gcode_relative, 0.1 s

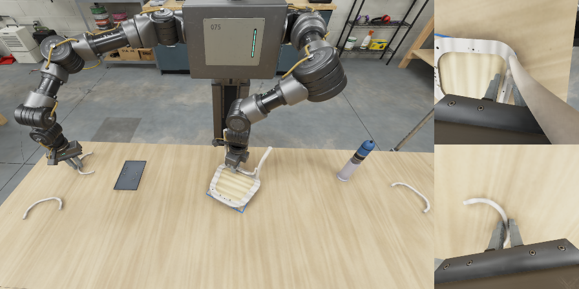R 419 -676 13, 0 0 -100, 49 -87 0, 13. L 419 25 36, -2 0 -100, -89 46 2, 28. Base. Camera 910 -15 713, -67 -5 -74, -5 100 -2

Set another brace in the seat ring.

T1 G91 G1 X0.0 Y0.0 Z0.0 A0.0 B0.0 C0.0 S0.3
T2 G91 G1 X-0.6 Y-0.3 Z4.6
